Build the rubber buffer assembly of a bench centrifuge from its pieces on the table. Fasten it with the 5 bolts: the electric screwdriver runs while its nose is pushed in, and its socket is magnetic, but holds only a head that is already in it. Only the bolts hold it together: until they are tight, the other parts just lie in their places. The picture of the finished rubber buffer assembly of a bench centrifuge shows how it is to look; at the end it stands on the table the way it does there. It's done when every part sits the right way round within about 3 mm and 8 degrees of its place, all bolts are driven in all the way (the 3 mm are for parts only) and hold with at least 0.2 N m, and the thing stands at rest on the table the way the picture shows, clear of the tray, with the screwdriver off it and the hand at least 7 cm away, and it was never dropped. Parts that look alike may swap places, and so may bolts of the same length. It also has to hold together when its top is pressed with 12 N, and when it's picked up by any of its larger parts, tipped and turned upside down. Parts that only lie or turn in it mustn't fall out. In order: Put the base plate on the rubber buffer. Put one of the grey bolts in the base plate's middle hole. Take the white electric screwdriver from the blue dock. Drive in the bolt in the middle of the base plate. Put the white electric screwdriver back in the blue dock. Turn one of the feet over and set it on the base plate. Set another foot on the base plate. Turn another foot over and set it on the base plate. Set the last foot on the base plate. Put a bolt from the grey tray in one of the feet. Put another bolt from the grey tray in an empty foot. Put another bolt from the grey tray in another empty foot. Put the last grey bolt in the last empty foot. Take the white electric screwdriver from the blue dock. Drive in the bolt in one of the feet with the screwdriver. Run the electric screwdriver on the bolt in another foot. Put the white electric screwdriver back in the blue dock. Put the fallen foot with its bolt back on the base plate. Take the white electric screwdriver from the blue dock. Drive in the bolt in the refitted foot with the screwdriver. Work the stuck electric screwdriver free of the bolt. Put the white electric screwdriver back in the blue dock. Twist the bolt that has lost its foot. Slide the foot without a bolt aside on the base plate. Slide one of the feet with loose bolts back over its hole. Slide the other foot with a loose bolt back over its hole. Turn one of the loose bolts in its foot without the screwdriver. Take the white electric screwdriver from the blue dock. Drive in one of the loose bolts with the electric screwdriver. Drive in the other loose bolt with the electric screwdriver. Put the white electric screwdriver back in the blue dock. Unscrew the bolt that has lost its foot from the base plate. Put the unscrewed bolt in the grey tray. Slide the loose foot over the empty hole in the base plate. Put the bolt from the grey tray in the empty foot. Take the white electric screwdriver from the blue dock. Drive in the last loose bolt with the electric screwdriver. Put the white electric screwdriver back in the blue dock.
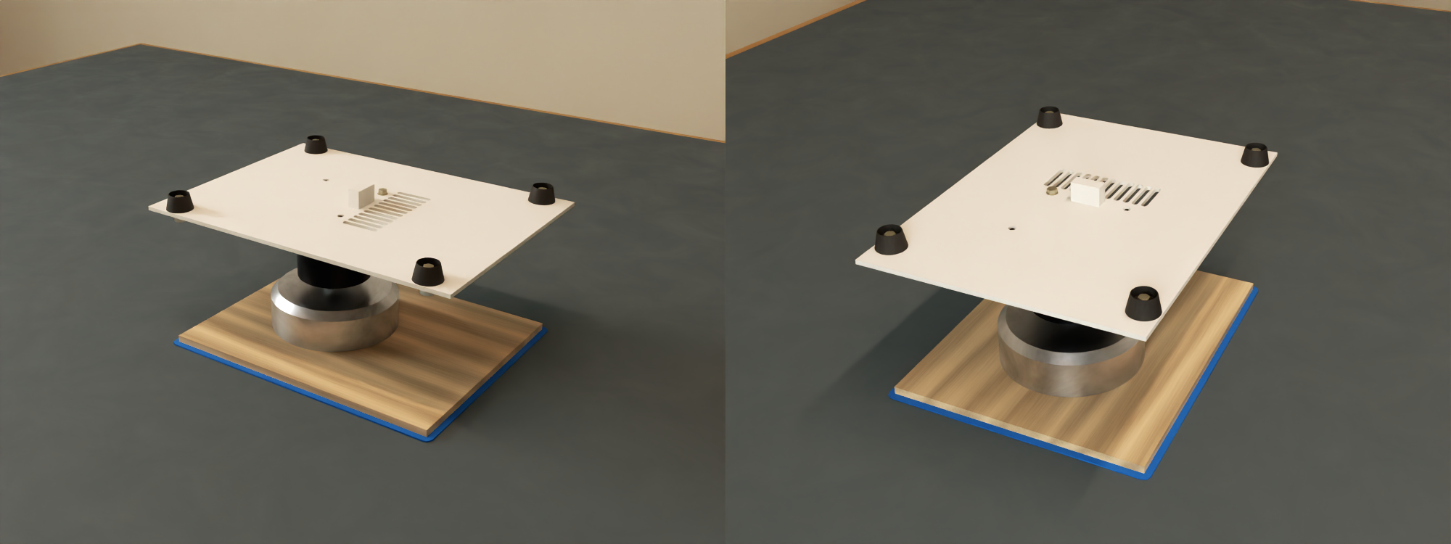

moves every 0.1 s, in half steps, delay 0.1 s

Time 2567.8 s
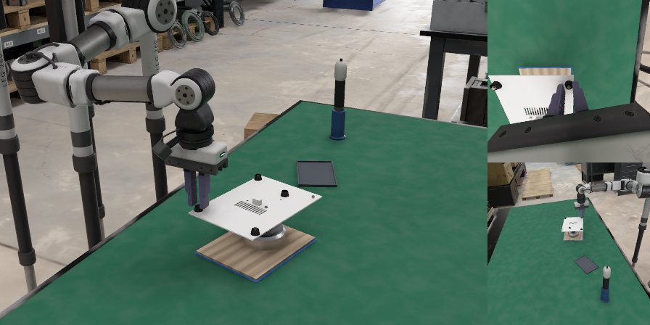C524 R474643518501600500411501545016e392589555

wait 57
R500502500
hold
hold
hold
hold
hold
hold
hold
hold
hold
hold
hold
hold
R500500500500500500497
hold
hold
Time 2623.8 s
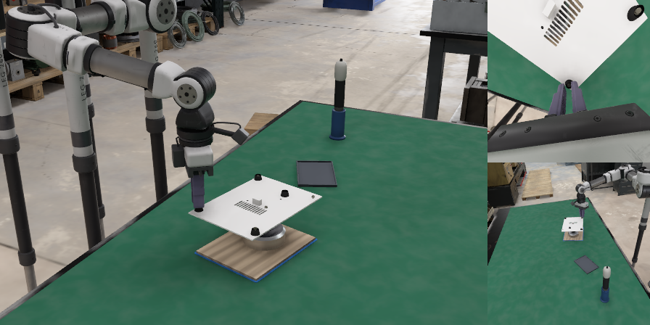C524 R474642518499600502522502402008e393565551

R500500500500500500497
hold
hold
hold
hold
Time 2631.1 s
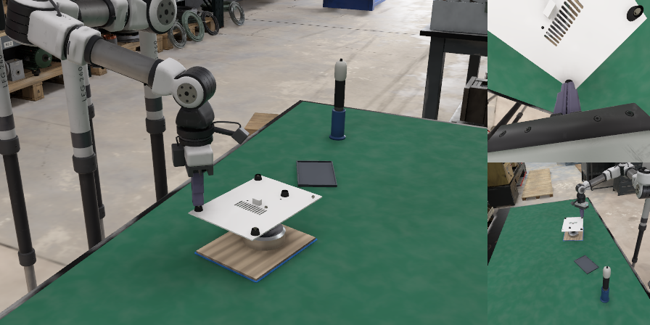C524 R474642518499600501522502402005e394559551

hold
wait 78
R500502500
R501504498
R501504498
R501502498500500500496
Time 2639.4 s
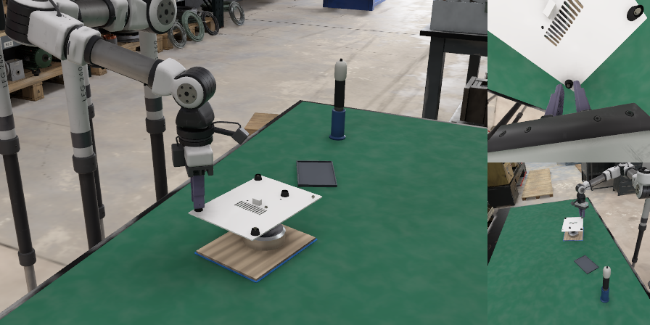C524 R474642518499600501522502402020e395559551

hold
hold
hold
R502502501500500500496
hold
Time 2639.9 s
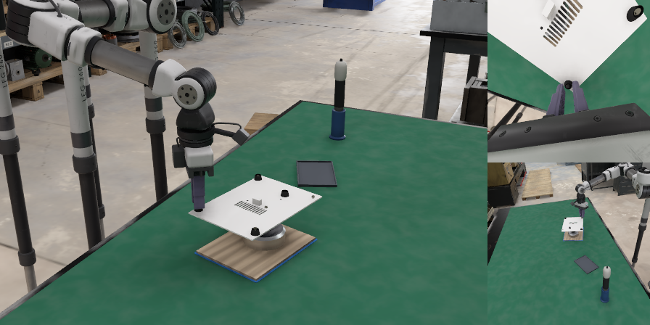C524 R474642518499600501522502402012e395559551

R500500500500500500497
hold
R500500500500500500497
R500500500
hold
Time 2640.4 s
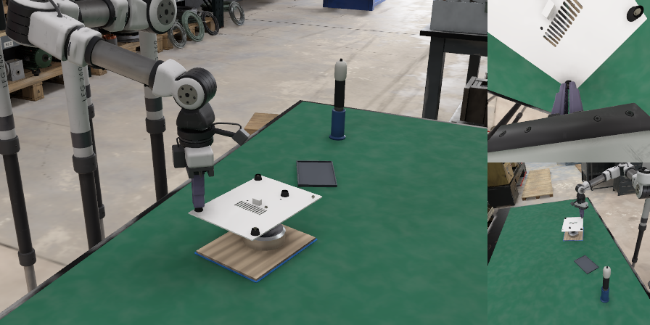C524 R474642518499600501522502402004e395559551

hold
hold
hold
R500500500500500500514
R500500500500500500508
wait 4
R500500500500488500500
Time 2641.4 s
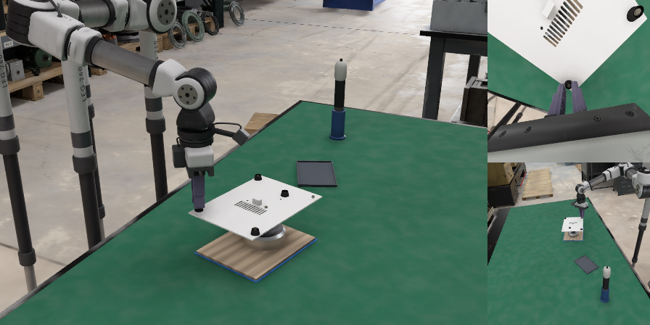C524 R474642518499600501522502402012e395559551

R500500500500448500500
R500500500501410498500
R502500501501390498500
R500500500501386498500
R500500500500386500500
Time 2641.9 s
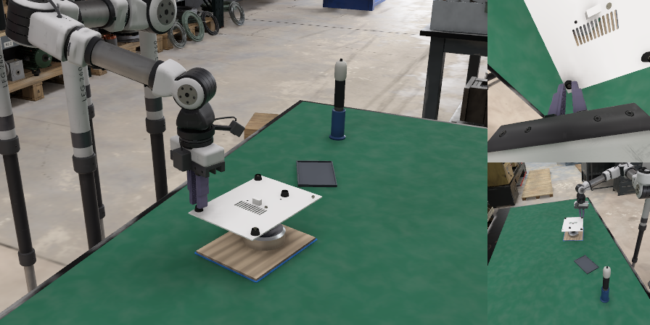C524 R475642518499600501580502440012e395559551

R498500499500386500500
R500500500503386500500
R500500500503398500500
R500500500501438498500
R500500500500476500497
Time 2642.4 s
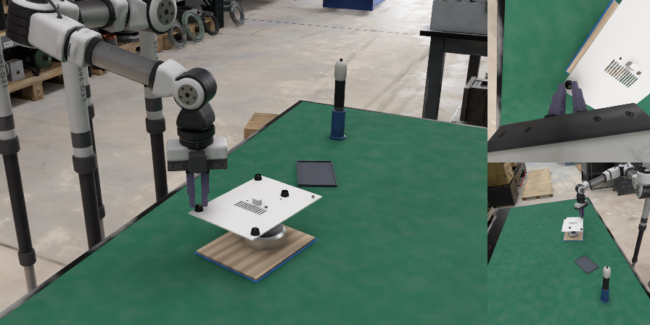C524 R474642518499600501598501521012e394560551

R500498500500498500497
R500500500500502500497
R500500500500502500497
R500500500500500500497
hold
